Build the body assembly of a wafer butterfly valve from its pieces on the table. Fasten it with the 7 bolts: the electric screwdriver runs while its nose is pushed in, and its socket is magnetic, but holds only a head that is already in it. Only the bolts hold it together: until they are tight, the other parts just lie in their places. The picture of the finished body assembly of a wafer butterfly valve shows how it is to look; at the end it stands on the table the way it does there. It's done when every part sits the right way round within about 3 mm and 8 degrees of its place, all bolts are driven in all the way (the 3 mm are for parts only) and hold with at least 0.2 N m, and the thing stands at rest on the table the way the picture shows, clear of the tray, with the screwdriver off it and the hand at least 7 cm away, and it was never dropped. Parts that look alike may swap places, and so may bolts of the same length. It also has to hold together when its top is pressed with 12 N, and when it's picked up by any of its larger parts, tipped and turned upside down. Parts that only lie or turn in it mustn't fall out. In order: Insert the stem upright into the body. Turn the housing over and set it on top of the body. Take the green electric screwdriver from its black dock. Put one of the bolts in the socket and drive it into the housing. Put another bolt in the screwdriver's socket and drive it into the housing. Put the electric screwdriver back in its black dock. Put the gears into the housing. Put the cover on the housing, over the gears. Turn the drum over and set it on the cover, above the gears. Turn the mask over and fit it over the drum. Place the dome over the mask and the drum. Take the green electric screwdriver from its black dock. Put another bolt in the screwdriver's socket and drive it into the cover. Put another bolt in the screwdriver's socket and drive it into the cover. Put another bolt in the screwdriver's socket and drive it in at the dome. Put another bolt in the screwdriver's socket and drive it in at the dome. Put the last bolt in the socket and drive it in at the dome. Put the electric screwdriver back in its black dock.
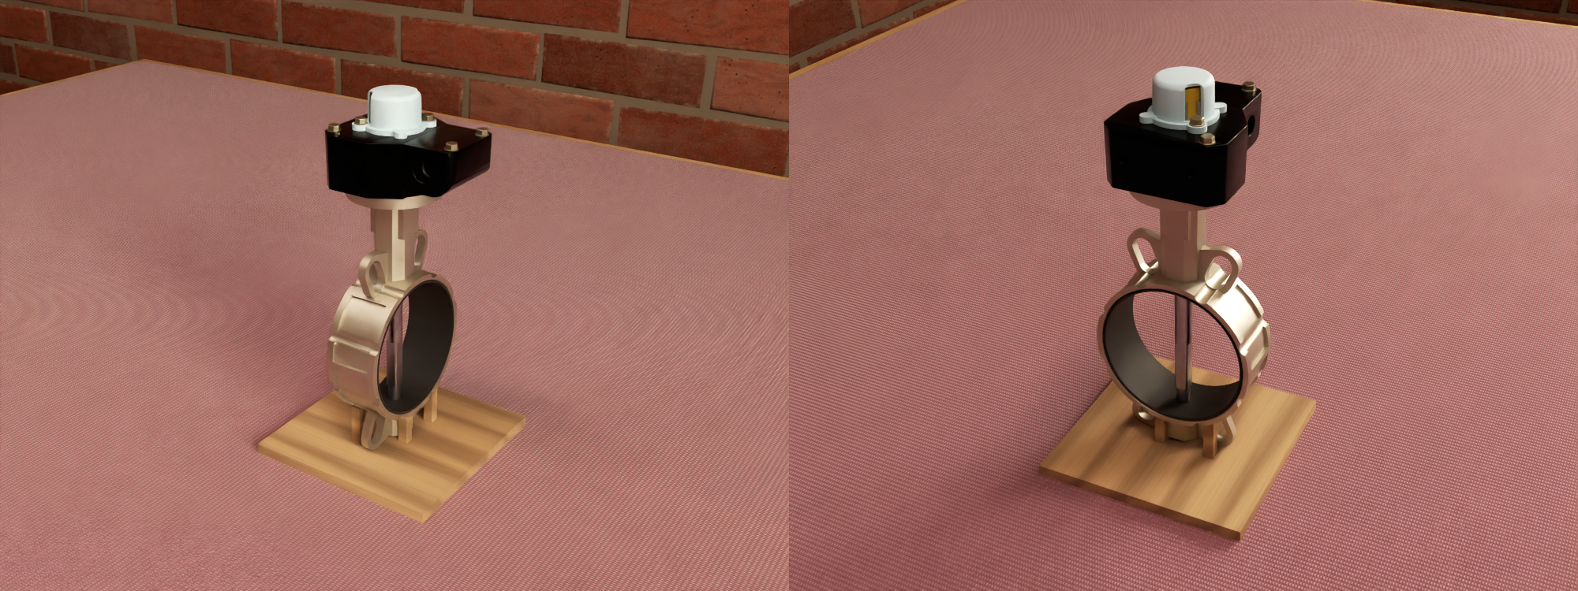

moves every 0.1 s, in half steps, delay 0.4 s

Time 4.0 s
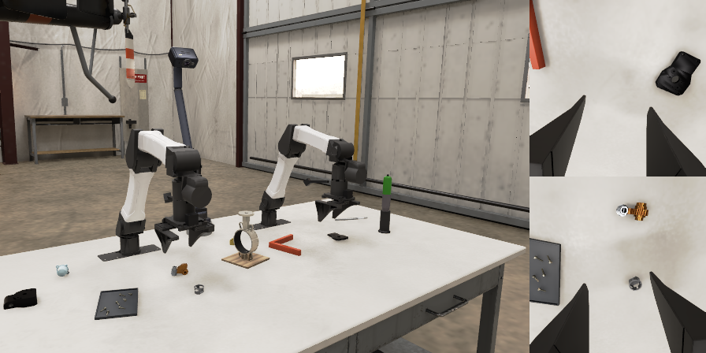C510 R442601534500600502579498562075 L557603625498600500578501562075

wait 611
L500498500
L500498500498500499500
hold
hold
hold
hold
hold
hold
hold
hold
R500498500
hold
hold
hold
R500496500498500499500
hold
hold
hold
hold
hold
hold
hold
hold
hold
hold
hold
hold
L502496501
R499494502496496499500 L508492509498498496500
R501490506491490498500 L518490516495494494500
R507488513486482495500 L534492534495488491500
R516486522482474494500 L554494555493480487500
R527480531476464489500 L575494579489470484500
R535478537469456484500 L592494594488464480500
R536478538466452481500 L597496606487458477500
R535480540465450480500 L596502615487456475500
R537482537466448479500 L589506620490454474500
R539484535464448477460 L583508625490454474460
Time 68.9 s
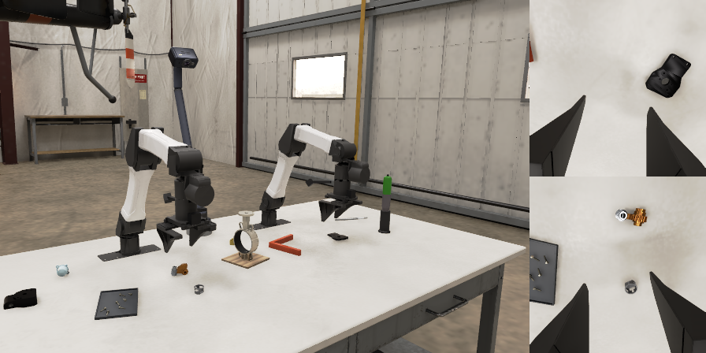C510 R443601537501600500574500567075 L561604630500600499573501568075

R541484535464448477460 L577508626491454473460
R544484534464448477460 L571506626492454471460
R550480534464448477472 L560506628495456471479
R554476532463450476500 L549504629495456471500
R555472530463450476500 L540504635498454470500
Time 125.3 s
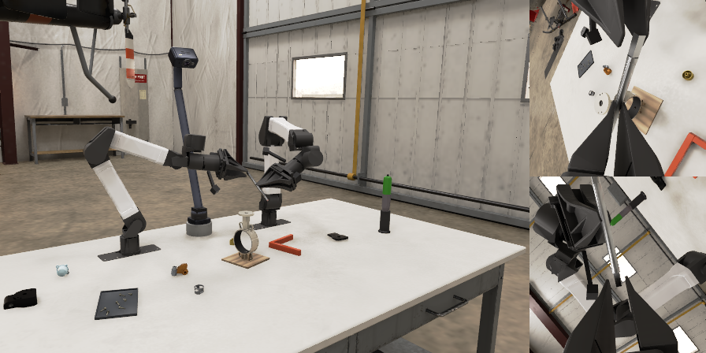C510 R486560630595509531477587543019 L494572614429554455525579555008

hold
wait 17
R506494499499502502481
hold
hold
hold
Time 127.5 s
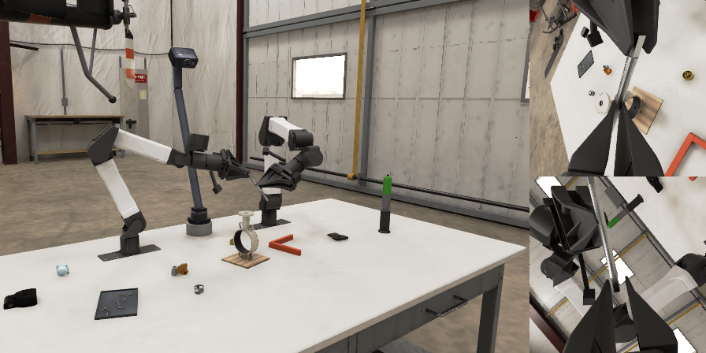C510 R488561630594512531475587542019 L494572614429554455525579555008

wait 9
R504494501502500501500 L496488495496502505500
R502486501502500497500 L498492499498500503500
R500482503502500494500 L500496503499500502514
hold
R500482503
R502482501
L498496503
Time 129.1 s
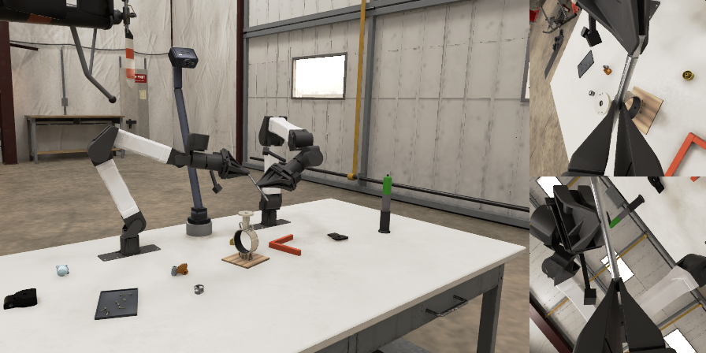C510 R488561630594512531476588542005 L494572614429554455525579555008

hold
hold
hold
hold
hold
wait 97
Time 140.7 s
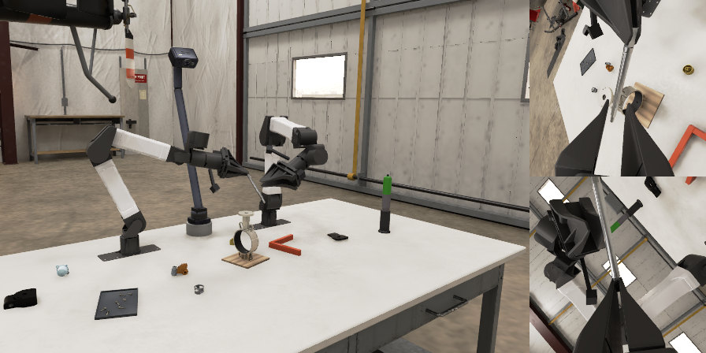C510 R487559628595514527474585547005 L499570614430554453527580553022

R508482441542548515500 L517594417462522458540
R508484438544548512500 L517588419464520459528
R506482437544550509500 L517576422465516463500
R505478438544550506500 L516560437471512469500
R504474437543550503500 L512546451477508477500
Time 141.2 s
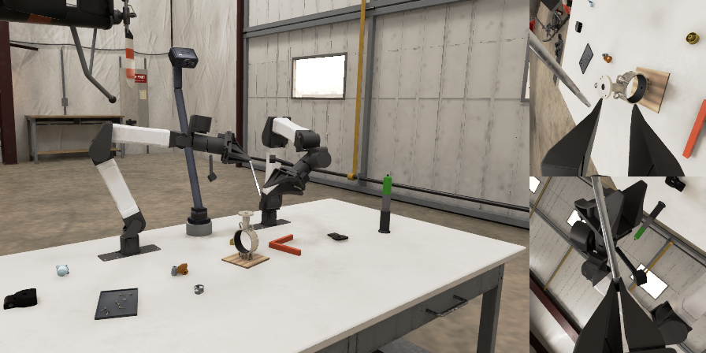C510 R490547620599514510483572567005 L502577608434558453544581539047

R499470439544550499500 L510536467485506483500
R497470439542550498500
R493470437542552495500
R492470438542552495500
R489470439542552492500
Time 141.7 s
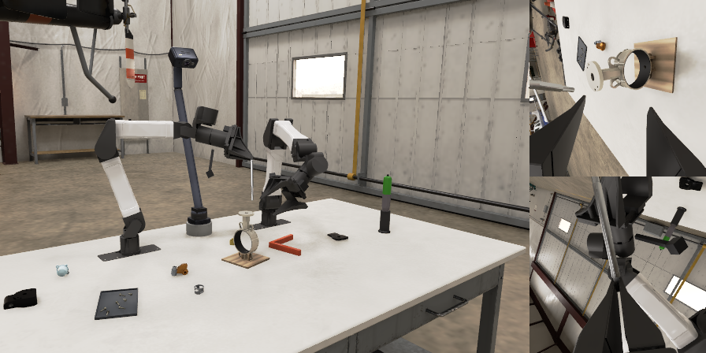C510 R491545611598519491498554584005 L503587597439560448560578520075

R487472439540552491500
R487476439540552488500
R487482442537554485500
R488488440536554483500
R487494439535554481500
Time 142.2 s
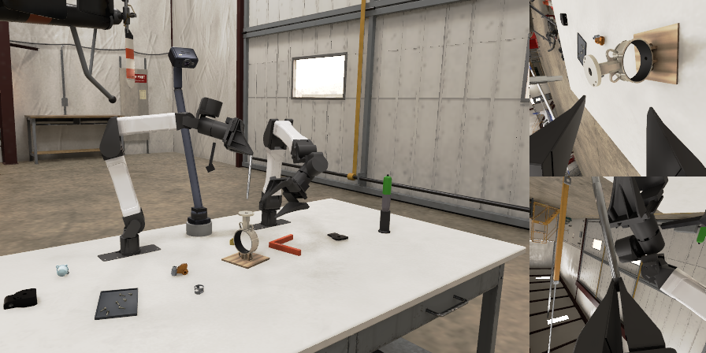C510 R491540602593522471520534592005 L504587595441560446563576515075

R484500439533552477500
R481502440531548473500
R484506449526540472500
R485514461521532476500
R489516471516524482500
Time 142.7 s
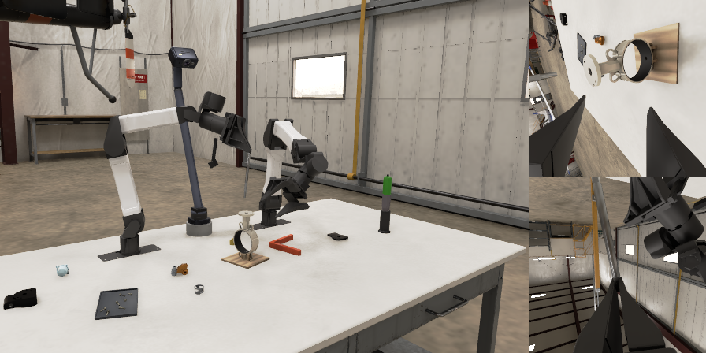C510 R490537594585523453545514588005 L504587595441560446563576515075

R492506481
hold
hold
hold
hold
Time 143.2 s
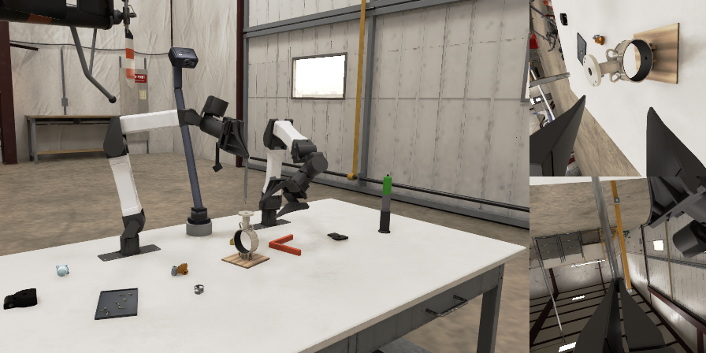C510 R488542587576525440562500578005 L504587595441560446563576515075

hold
hold
hold
hold
hold
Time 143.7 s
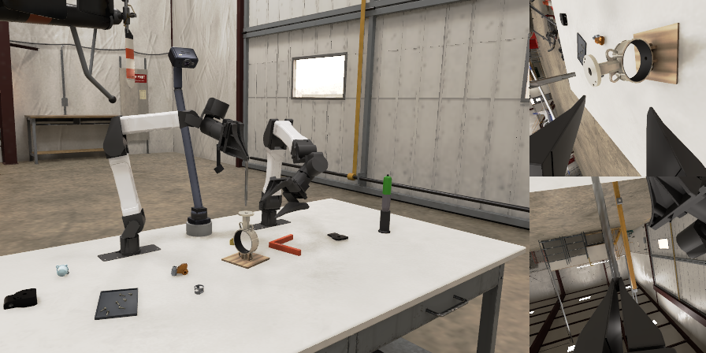C510 R488542587575524439564496577005 L504587595441560446563576515075

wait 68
R495484491
R498488499500500490500
R501496508499494492500
R502508514499490492500
R500520513
R498528506499494492500
R494530501497500490500
R496524499499502489500
R496522499
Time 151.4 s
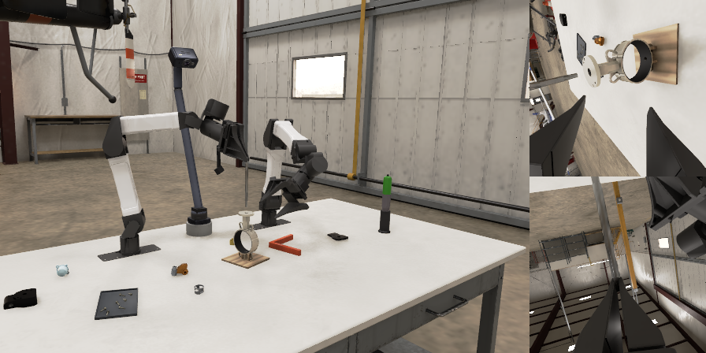C510 R488544587576524439563496577005 L504588595441560446563576515075

R498516499
hold
hold
R496490499
hold
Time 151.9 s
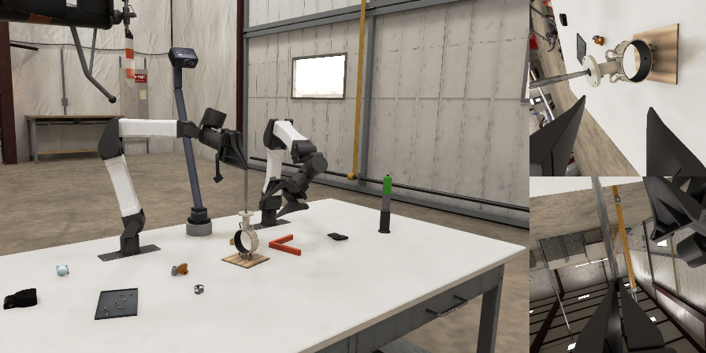C510 R487551587577522440562495578005 L504588595441560446563576515075

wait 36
R496490499
R499494504499498494500
R499500507499494494500
R501512508
R501522508
R501520508
R502514507
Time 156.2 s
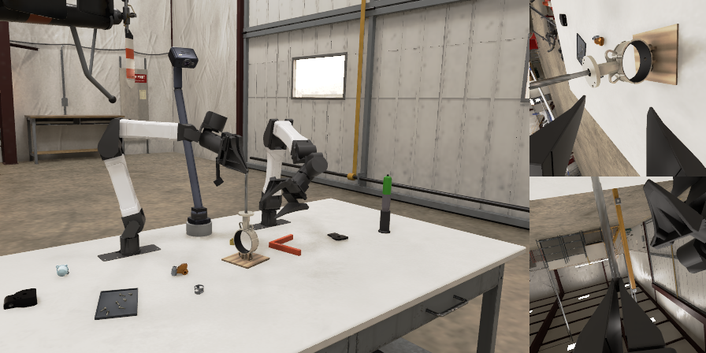C510 R488553587577523440562496578005 L504588595441560446563576516075

R501504506
hold
hold
hold
hold
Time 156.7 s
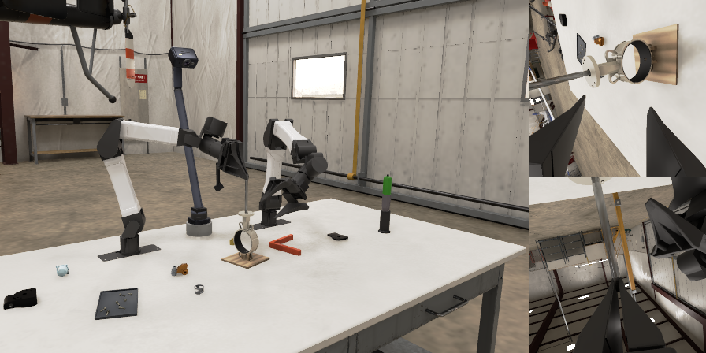C510 R488558588577523440562496578005 L504588595441560446563576516075

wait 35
R499488504
R498498503499500492500
R497514500498500493500
R497542498496502495500
R500566497497504498500
R501586498500504497500
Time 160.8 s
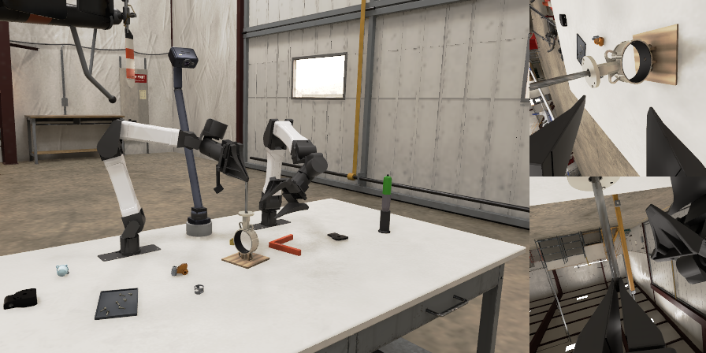C510 R488559588577523441562496579005 L504588595441560446563576516075

R501592498
R503580500
R503562500
R501538498501504496500
hold
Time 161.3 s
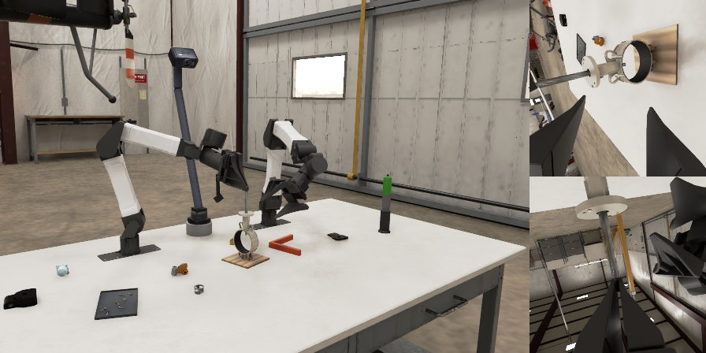C510 R488568588577522440562496578005 L504588595441560446563576516075

hold
hold
hold
hold
hold
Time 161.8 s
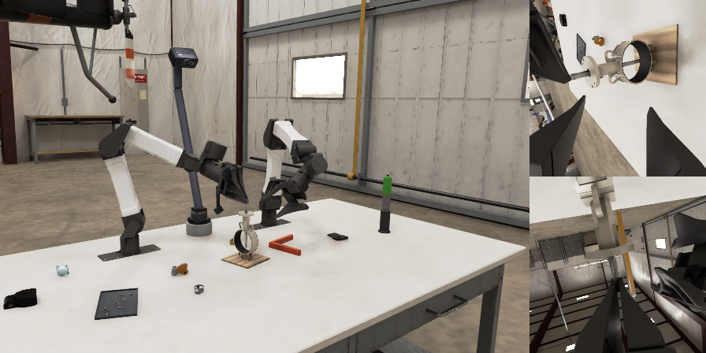C510 R488577588577522440562496578005 L504588595441560446563576516075

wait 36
R500506500
R500512500501506496500
R499520502
R499528502
R500538500500506497500
R500548500
R499558502501502506500
R497564500500500510500
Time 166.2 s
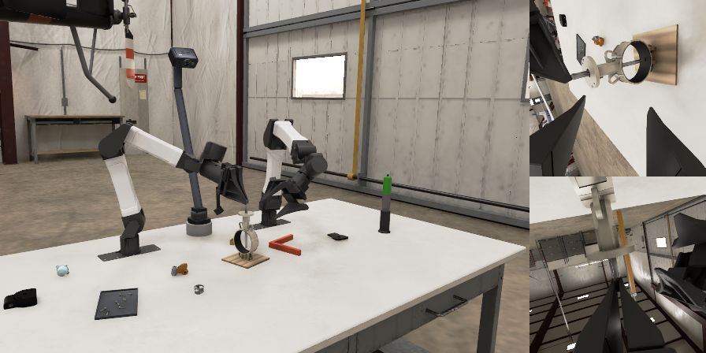C510 R488578588577521440562496578005 L504588595441560446563576516075

R494552501500500510500
R490556503499498514500
hold
R490556503
hold
